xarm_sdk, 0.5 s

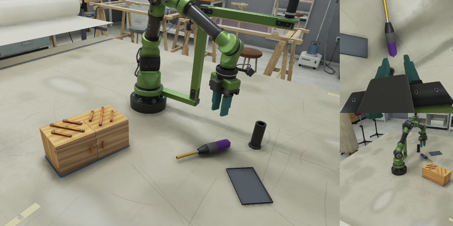R 122 382 925, 0 1 -100, -48 -88 0, 35. Camera 879 607 1348, -75 -42 -51, -52 85 6
arm.set_servo_cartesian([122.3, 381.7, 925.2, -179.8, 0.4, -28.9])
arm.set_gripper_position(314)

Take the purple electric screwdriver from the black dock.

arm.set_servo_cartesian([116.8, 384.5, 925.2, -179.8, 0.4, -28.9])
